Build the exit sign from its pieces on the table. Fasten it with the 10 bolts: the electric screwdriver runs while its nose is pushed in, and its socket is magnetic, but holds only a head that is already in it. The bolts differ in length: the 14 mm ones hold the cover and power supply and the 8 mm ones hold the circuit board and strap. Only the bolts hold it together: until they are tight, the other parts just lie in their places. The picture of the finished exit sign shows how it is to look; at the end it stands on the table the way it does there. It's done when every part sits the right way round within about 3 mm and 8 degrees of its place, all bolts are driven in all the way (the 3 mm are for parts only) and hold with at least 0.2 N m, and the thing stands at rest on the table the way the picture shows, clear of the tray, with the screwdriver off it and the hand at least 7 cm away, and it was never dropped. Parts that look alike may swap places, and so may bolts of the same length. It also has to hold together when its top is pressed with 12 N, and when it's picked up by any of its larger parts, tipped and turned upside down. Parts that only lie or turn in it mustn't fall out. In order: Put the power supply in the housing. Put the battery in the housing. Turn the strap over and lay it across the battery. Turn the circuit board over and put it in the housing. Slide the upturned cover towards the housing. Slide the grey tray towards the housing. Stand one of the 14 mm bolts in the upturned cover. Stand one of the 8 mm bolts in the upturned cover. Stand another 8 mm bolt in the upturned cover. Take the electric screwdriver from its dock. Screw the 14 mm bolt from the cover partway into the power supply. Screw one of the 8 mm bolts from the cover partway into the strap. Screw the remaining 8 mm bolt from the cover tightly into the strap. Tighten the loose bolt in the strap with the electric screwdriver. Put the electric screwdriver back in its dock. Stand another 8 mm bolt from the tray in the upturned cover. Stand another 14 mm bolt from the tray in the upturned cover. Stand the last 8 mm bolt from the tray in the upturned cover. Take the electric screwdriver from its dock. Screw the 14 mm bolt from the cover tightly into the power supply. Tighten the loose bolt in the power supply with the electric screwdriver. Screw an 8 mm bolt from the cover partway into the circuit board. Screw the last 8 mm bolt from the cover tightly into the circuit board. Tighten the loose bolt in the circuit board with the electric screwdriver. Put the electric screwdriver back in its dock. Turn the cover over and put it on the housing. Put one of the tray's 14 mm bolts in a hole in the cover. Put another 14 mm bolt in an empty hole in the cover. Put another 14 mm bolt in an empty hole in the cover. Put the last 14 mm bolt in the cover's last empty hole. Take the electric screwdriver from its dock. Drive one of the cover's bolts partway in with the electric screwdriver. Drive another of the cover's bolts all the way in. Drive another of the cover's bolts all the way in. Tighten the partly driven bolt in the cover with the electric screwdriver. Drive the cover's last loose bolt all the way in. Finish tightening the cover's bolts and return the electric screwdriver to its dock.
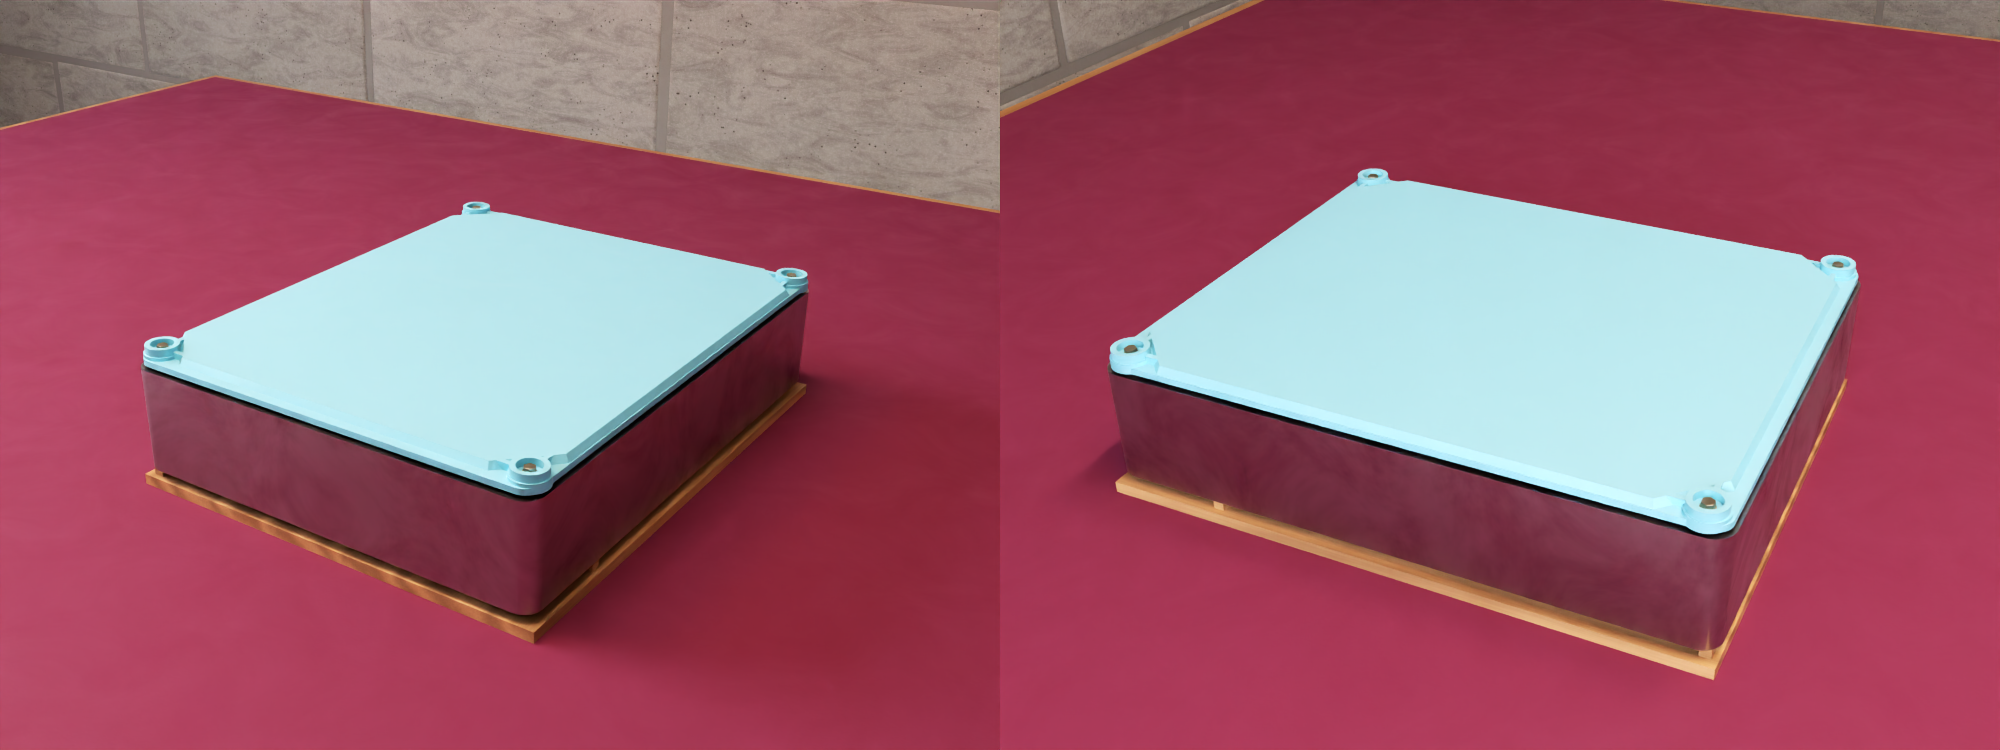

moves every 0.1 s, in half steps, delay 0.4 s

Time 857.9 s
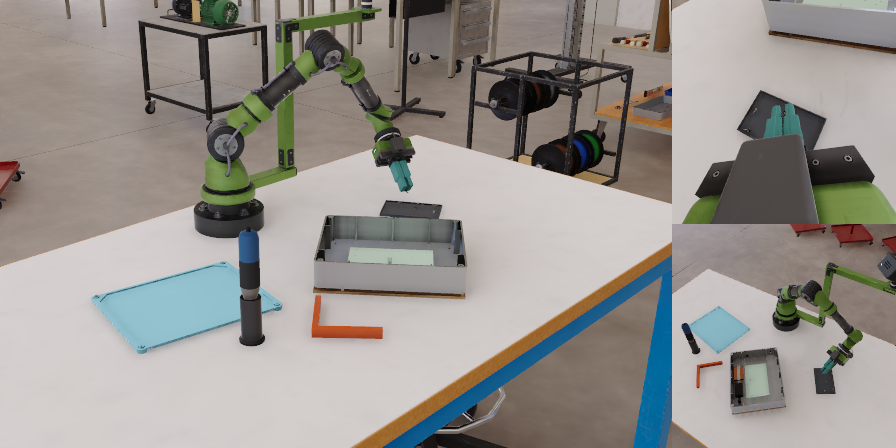C523 R548681739527566430407498462006e494594731

R500500395503496538500
R496498396503496540500
R491498395505494540500
R487500394509492537500
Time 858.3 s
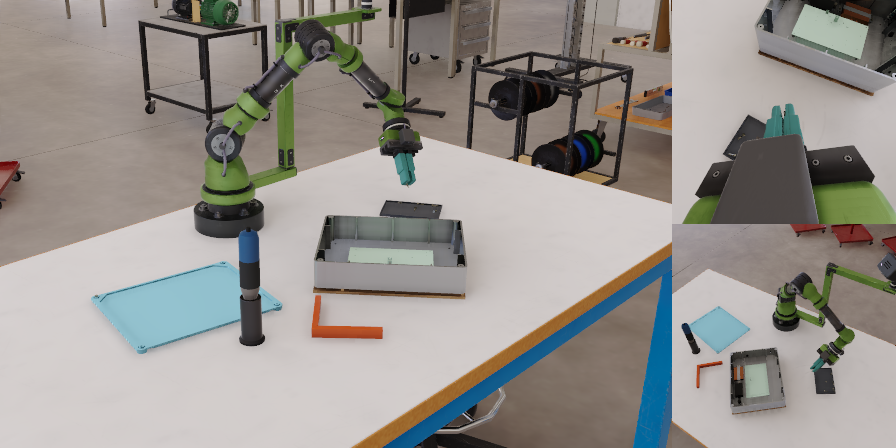C523 R548677720512572432412476459006e491590719

R477502396512490534500
R468500401514490534500
R463500404516492533500
R461500406518492531500e482502449
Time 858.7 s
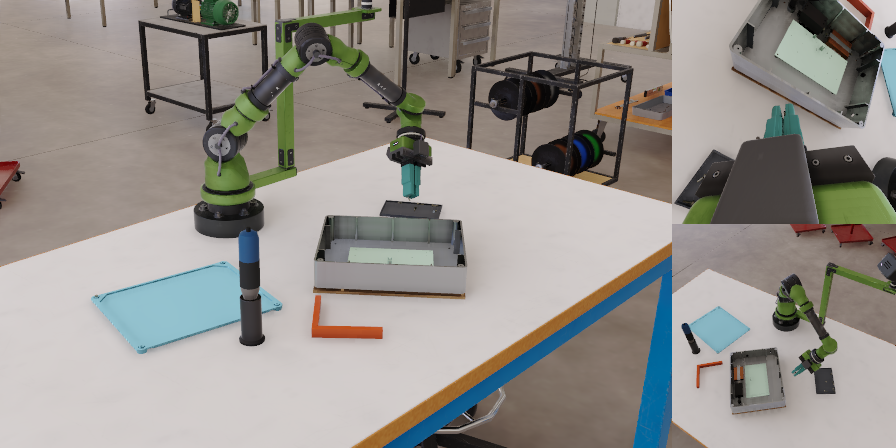C523 R547677698493575435424453454006e490591709

R456500412521490528500
R453500415523490527500
R451502415523490527500
R447504416525490527500
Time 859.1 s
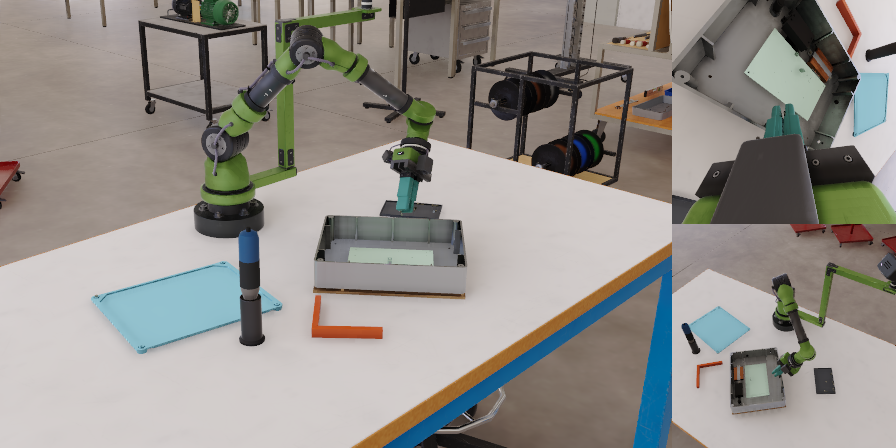C523 R540677676478579442441442444006e487590699

R444500419526490523500
R438498422525488521500
R435498427527488518500
R433500428528488516500e467506458
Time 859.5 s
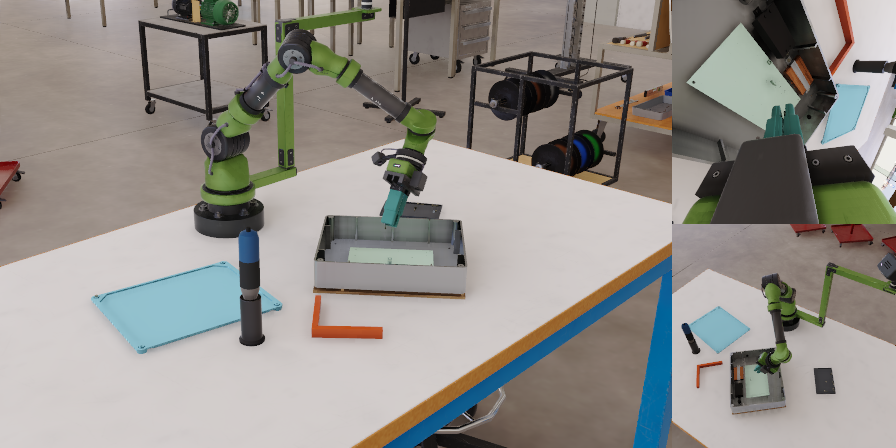C523 R529677657465582454458443430006e482591690

R426502433529488511500
R421502437531488509500
R420500439531488509500
R420498441530488507500
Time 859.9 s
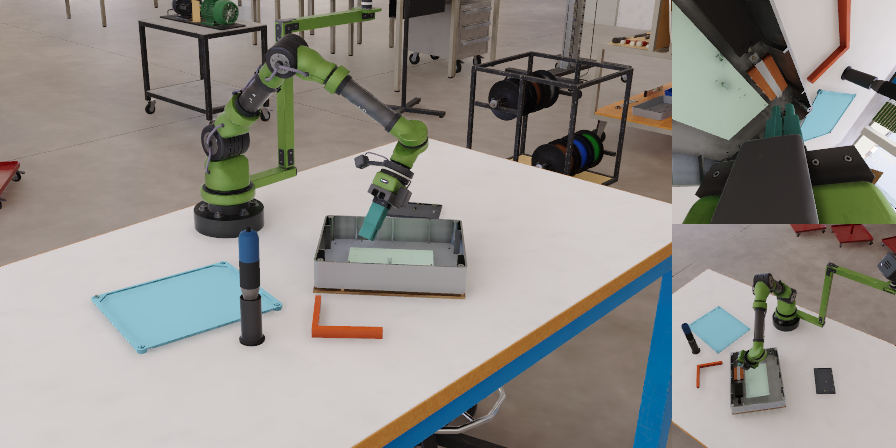C523 R516677640456584468472453416006e476592681

R419496443532488507500
R417498446532488507500
R427520452528490506500e474528459
R441546459522492505500
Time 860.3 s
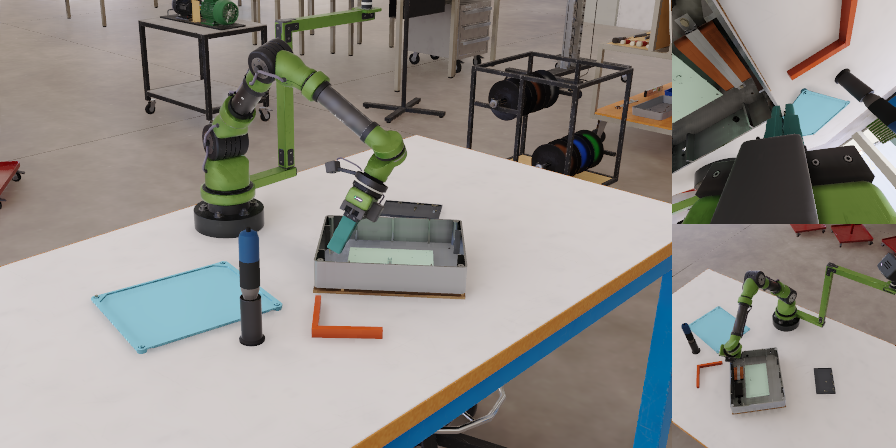C523 R499677627452586484483473405006e468593674

R468566477513494503500
R490572494
R500560500
R502542500
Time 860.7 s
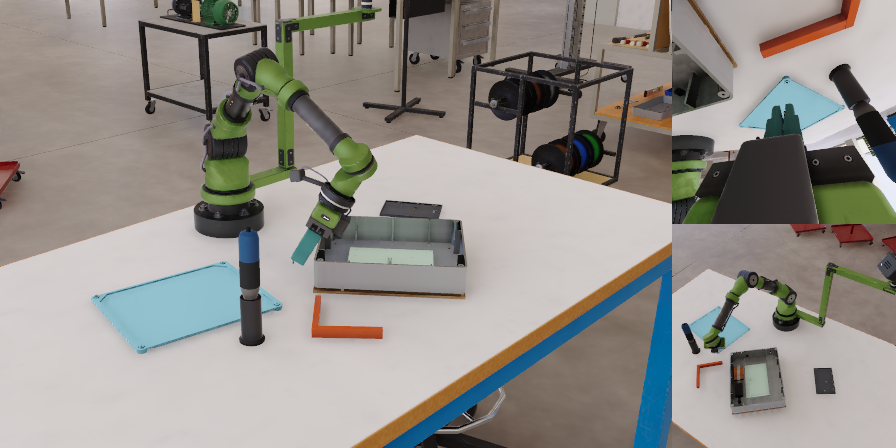C523 R482680615449586500491494401006e463599665

R501522498
hold
hold
hold
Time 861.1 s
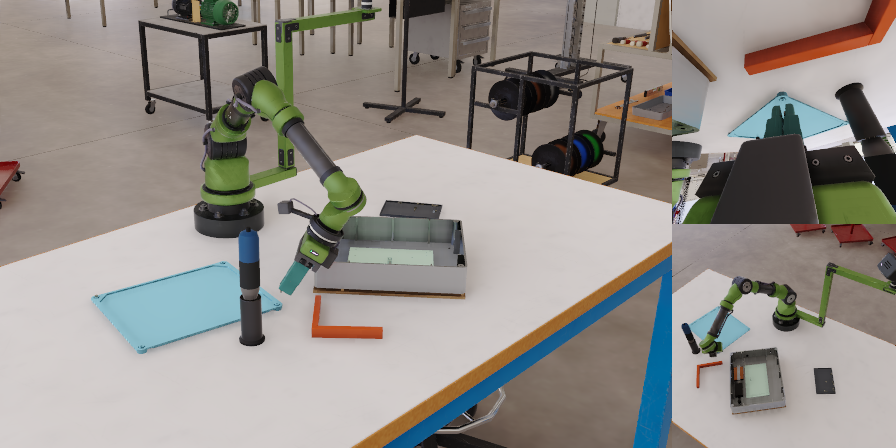C523 R479693614448585502493498400006e464605661

hold
hold
hold
hold
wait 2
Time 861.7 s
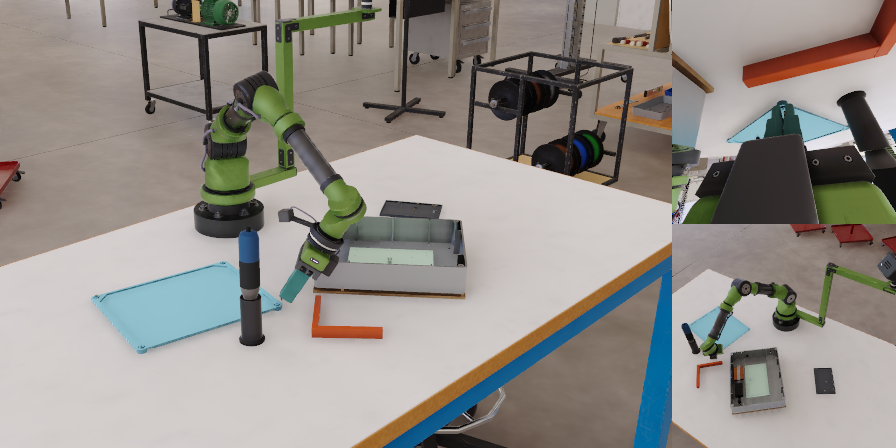C523 R479695613448585502493497400006e464605661

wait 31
R499500502
R491504504
R485508506
R489510505
R495510503
R498506500
hold
hold
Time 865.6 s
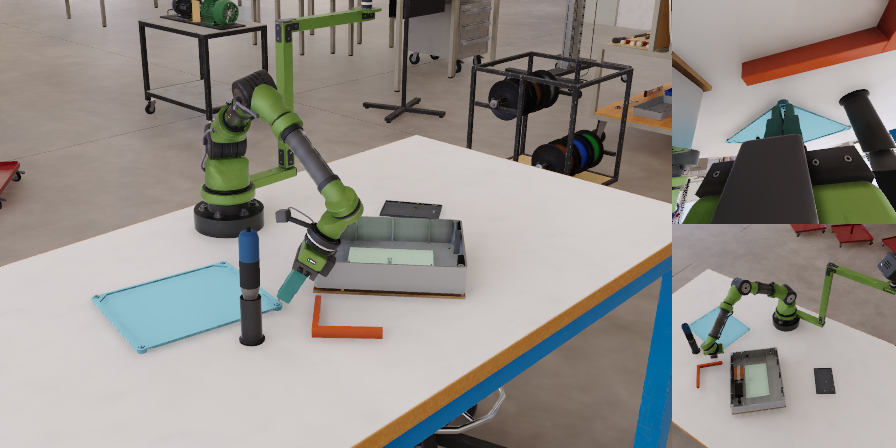C523 R477696614448585502493497400006e463604661

hold
hold
hold
R500502500
R501504498
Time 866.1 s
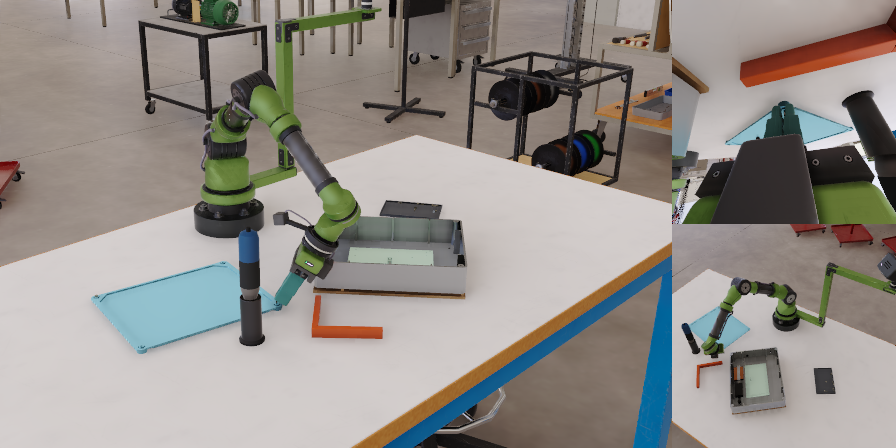C523 R477697614448585502493497400006e463605660

R501504498
R500504500
R500504500
R500504500
R500504500
R500504500
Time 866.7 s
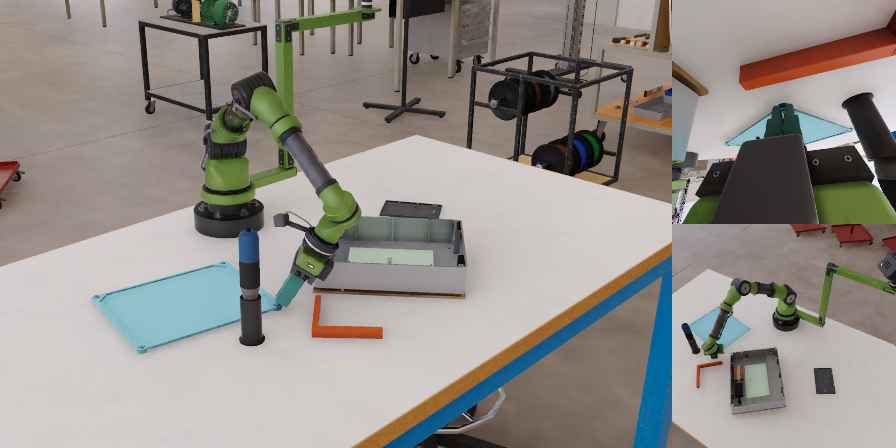C523 R477698614448585502493497400006e463605660

R500504500
R500504500
R498504500
R498504500
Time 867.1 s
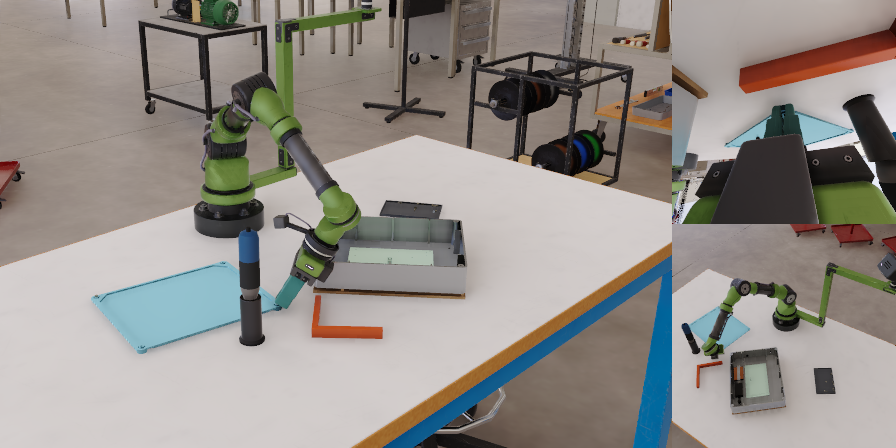C523 R477699614448585502493498400006e463606660

R498506500
R500500500
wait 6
R498500500
hold
R498498500
hold
hold
hold
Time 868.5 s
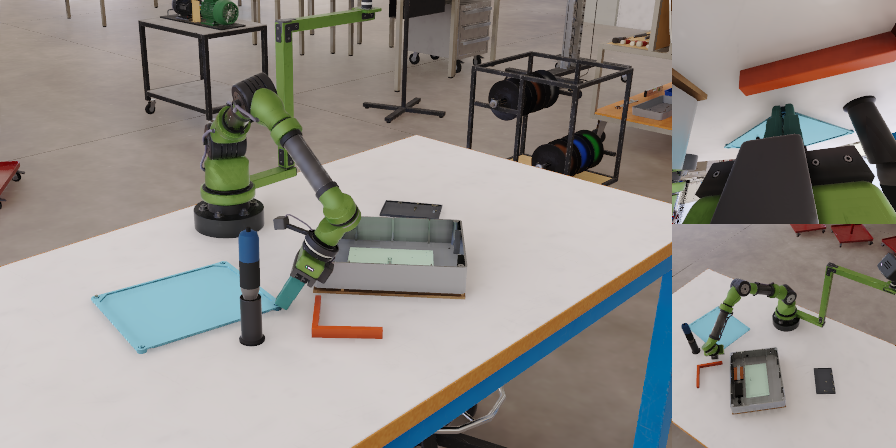C523 R477699614448586502493497400006e463606660

hold
hold
R500500500500500500507
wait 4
R500500500
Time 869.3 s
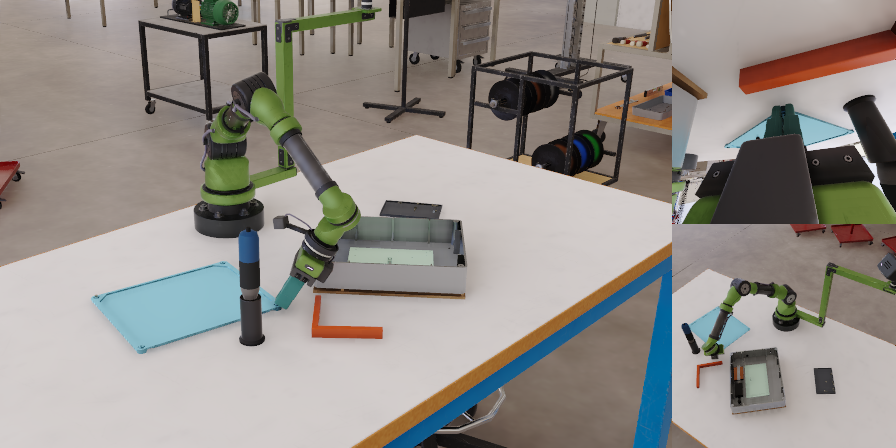C523 R477699614448586502493497400006e463606660

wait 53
R500490500
R498476500500500500487
R498454499
R500434498
R512420507500498500500
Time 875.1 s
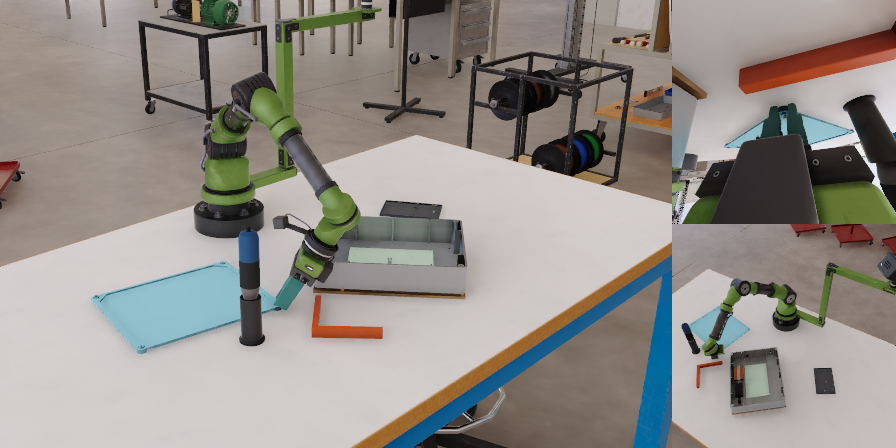C523 R477699614448586502493498400013e463605660

R527416520500494498500
R550440537501488496500
R572476553500482492500
R588498559500478492500
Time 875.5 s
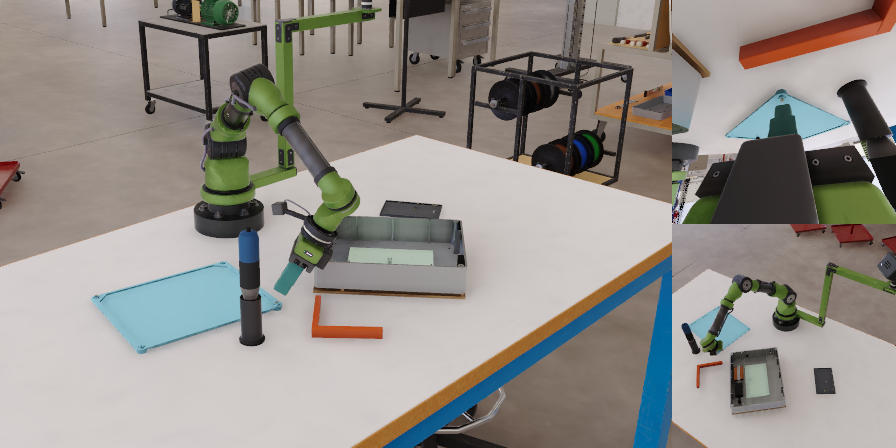C523 R477688614448586501493497400000e462599665

R592502556500478490500e522496515
R592502558502478489500
R591502561502478489500
R588504565500478490500
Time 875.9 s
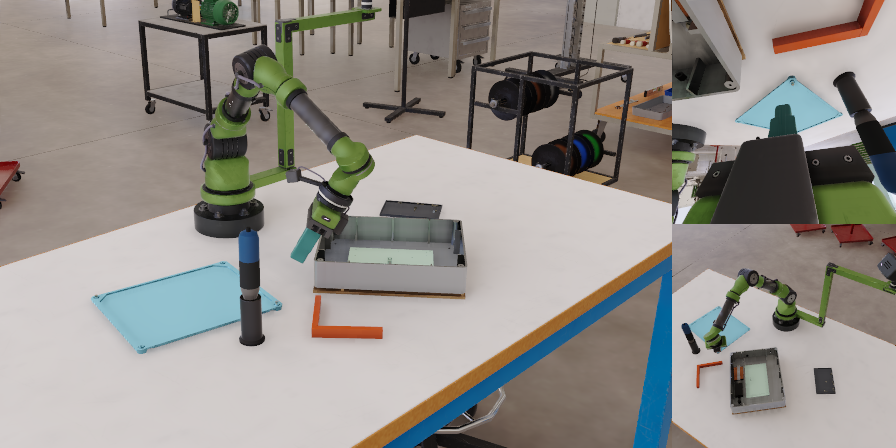C523 R490677623453588496503497400000e465593672

R582506567500476490500
R575506573502476489500
R572504577504478489500
R568500585504478489500e516498517
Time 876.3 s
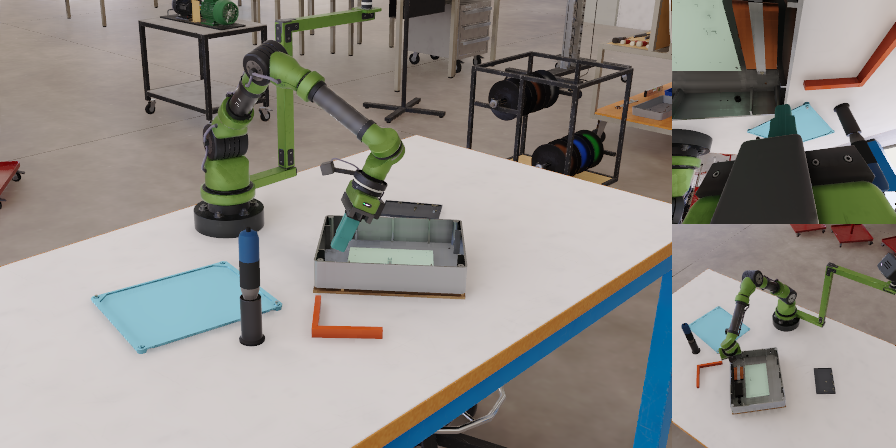C523 R509678636461591489520497402000e471593676

R561496592504478491500
R556498596506478490500
R551502595506478490500
R548502596506478492500
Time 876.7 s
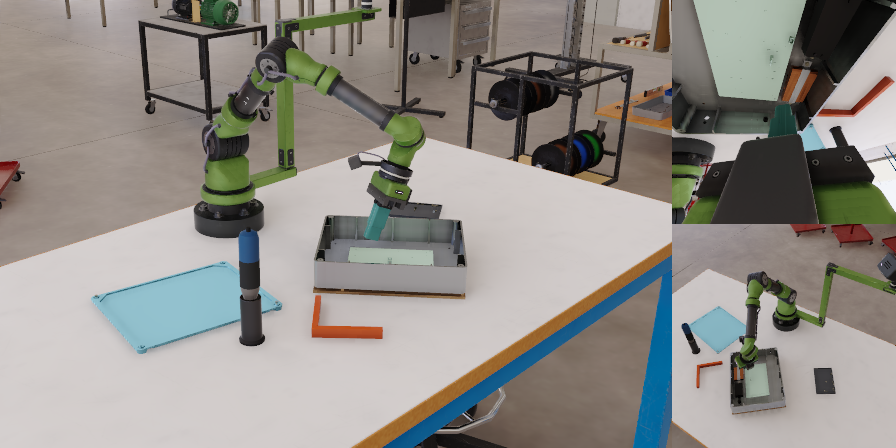C523 R526679652470594484536496407000e475592681

R548498599506478492500
R543498601506478492500
R535500603506478492500e517502519
R527502603506478492500
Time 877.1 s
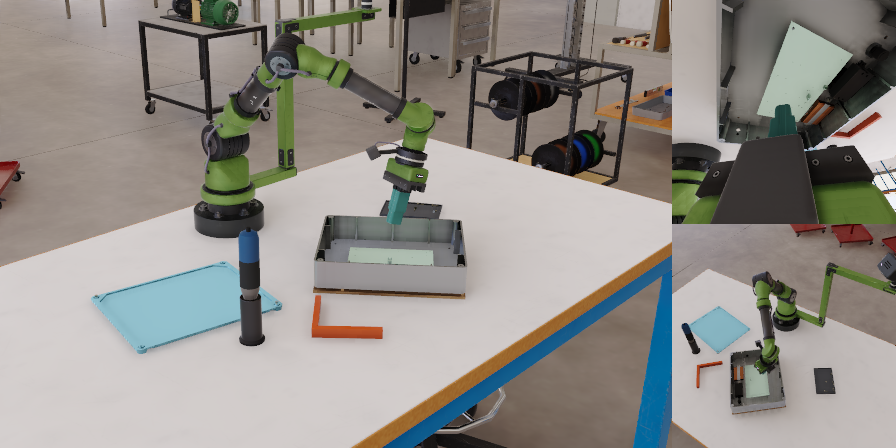C523 R538679673479596483551496414000e479591686

R522500602508478492500
R519498606509476494500
R513498614509476496500
R505500616509478496500
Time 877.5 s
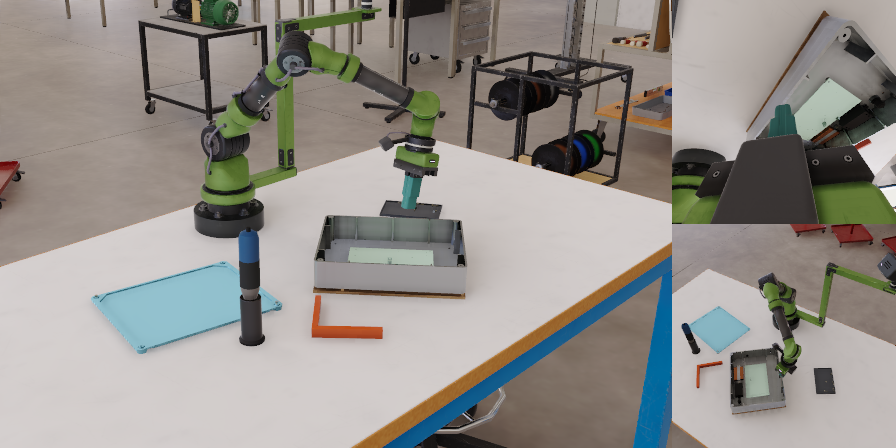C523 R546679695487598485565496424000e484592691

R496500612511478495500
R494502611511478495500
R494502611509478496500e520510524
R493506609509480496500
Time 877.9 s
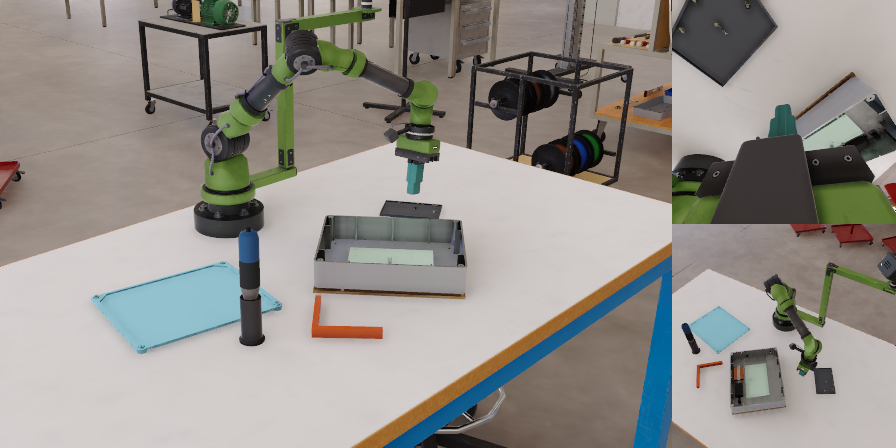C523 R550678719494599489577498436000e488592698

R494512604509480496500
R494538579508484498500
R497566540504492499500
R499568513
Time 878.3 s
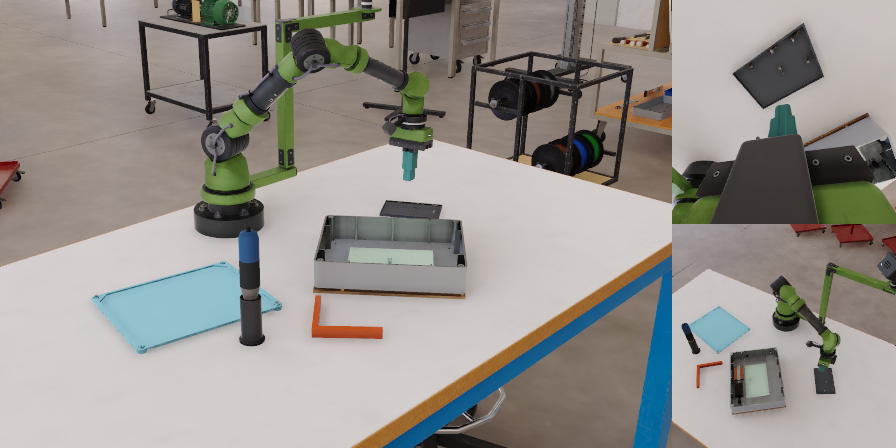C523 R548679743498600495586499450000e492593704

R501548504
R500526500
hold
hold
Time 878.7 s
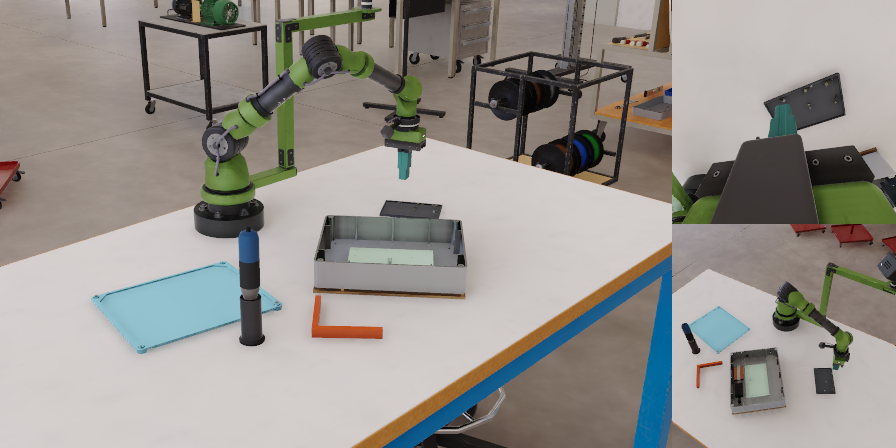C523 R548689757500600499591500458000e498599708

hold
R500500500
hold
hold
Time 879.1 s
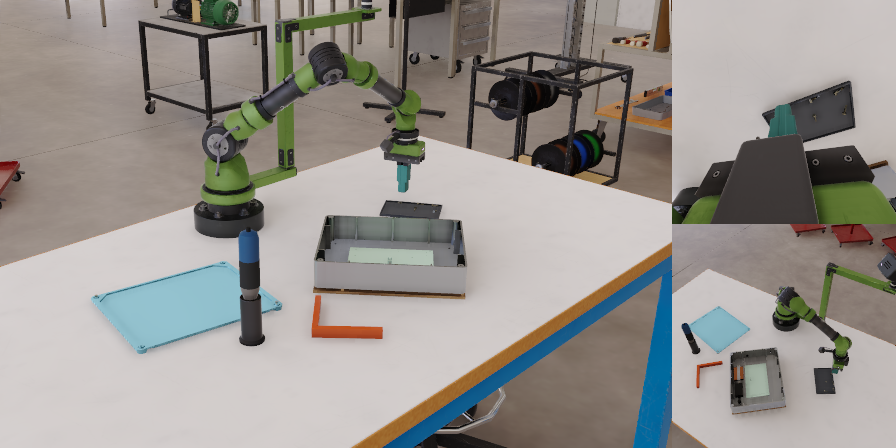C523 R547694757500600500591500458000e499600708

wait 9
R500502498
R497510497
R497518495
R496520493
R496518493
hold
hold
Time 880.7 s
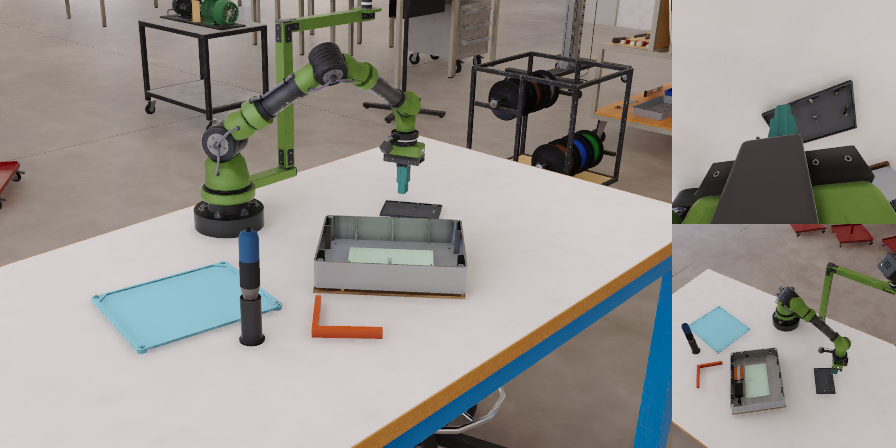C523 R547696757500600500591500458000e500601708

hold
hold
R500500500
hold
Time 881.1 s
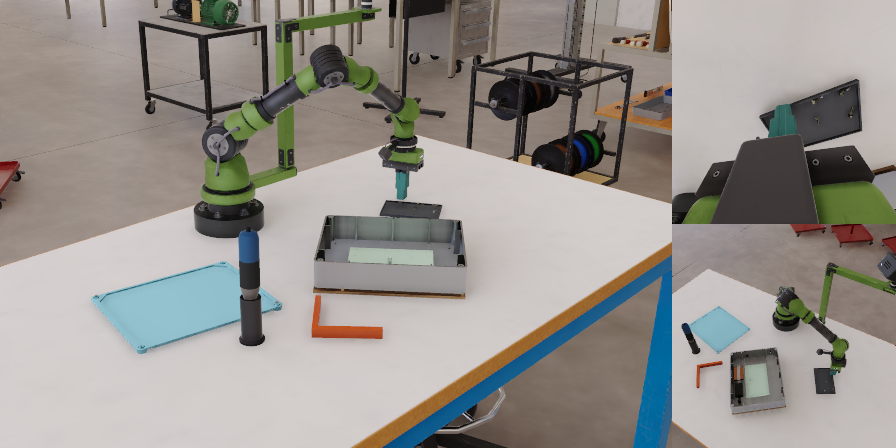C523 R547698756500600500591500458000e500602707

R500502500
R500504500
R500504500
R500504500
R500506500
R500506500
R500504500
R500504498
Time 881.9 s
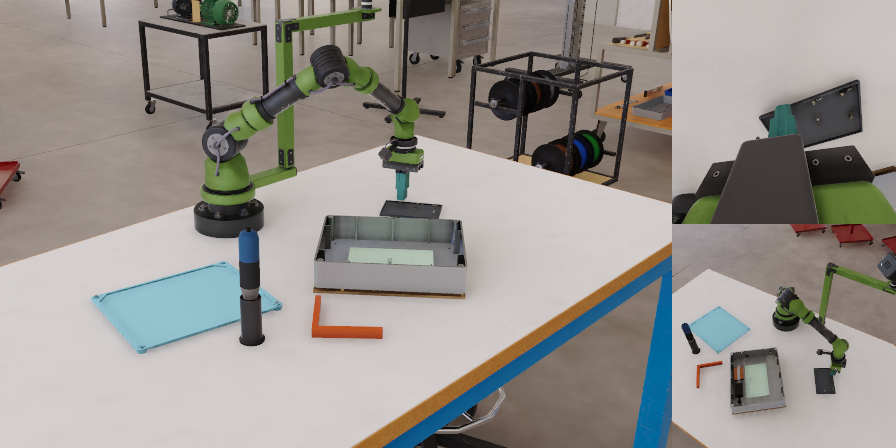C523 R547699756500600500591500458000e500602707

R500506498
R500508500
R500500500
hold
